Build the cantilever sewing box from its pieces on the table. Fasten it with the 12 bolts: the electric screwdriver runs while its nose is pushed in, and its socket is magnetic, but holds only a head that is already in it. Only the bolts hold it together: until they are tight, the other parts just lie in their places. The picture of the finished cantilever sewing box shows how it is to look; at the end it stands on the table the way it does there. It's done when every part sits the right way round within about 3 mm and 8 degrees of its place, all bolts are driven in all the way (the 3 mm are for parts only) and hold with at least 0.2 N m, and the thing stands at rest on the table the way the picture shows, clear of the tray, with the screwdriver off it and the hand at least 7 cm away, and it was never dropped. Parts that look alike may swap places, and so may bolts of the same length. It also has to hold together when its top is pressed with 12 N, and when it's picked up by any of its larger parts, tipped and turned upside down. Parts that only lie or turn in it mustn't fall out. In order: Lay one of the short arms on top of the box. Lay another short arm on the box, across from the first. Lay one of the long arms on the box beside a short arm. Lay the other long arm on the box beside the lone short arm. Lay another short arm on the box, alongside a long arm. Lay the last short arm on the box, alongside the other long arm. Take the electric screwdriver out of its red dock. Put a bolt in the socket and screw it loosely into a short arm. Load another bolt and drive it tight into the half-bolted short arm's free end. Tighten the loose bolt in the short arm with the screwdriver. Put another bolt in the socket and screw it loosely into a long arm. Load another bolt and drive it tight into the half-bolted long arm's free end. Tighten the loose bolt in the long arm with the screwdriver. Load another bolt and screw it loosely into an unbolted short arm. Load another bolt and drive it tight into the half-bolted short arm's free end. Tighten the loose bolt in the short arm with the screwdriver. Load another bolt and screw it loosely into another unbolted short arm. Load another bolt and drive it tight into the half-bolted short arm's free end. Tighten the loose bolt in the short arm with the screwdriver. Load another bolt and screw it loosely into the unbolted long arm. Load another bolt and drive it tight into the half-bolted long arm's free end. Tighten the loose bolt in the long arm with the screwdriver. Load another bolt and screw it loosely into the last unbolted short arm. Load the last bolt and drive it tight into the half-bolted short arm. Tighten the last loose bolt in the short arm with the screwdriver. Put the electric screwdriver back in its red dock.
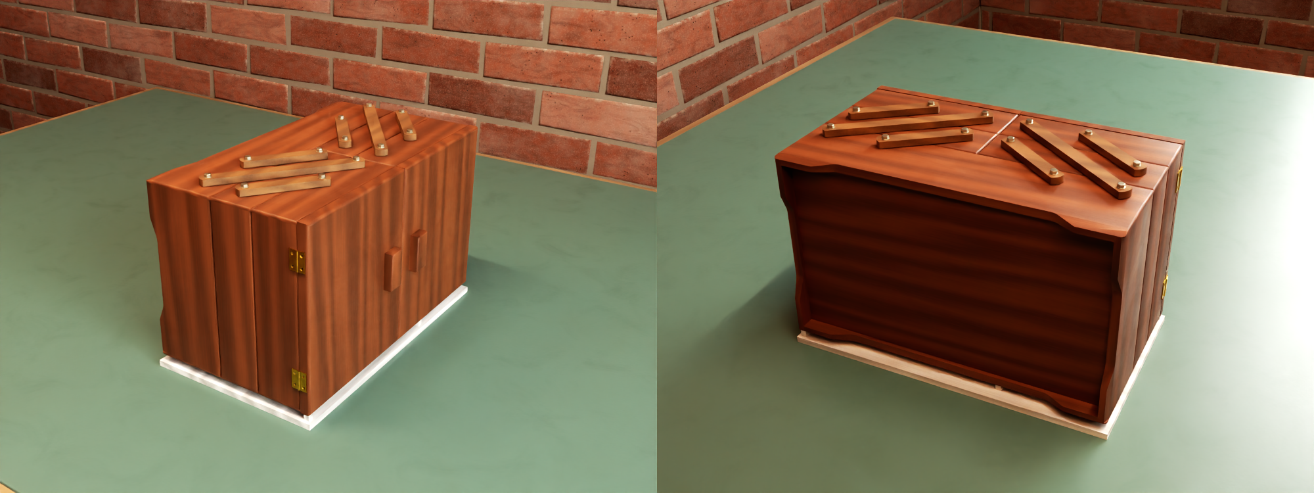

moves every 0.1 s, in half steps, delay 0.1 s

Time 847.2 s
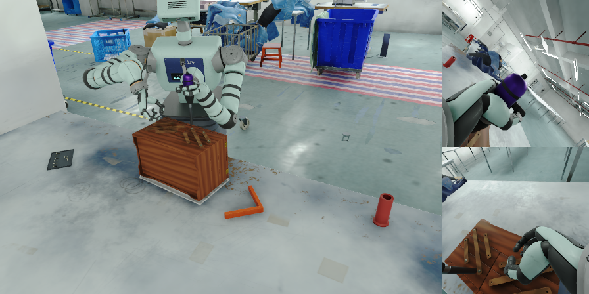C530 R439624527579561501462550423005t515527591i515552592m506537562e358606594 L461598517441495419419499559000t511464597i517473598m505463569e499662596

R416494531507512518500
R410506531507510518500
R406512531507510518500
R406518531507510518500
R408522531507510520500
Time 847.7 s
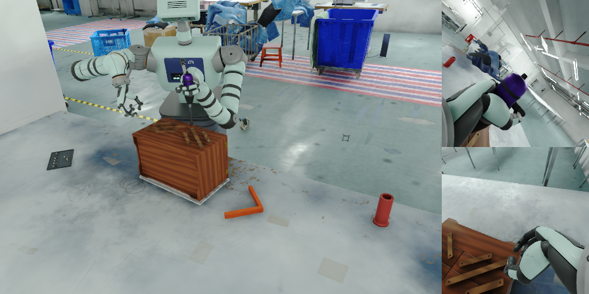C530 R414626535569573496446547430005t515527591i515552592m506537562e343601605 L460598517441495419419499559000t511464597i517473598m505463569e499662596

R407524529507512520500
R409528529507512520500
R412530531507510520500
R414532531505510520500 Li504518486
R416534531505512518500
